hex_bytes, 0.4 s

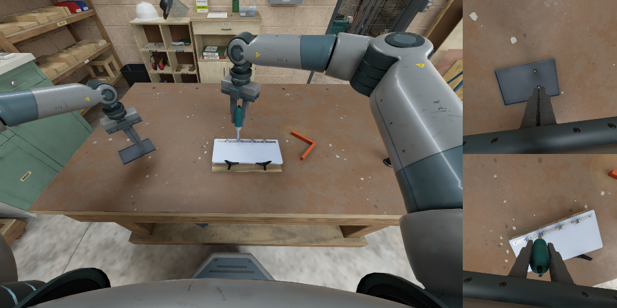R 30 412 518, -1 100 -1, 86 0 -50, 32. L -424 531 498, 4 100 0, 80 -4 60, 3. Base. Camera 574, 0 77 64, 100 0 0

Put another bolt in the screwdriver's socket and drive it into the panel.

802800805800800800FF353ABCE7C8605753E58FFF800800800
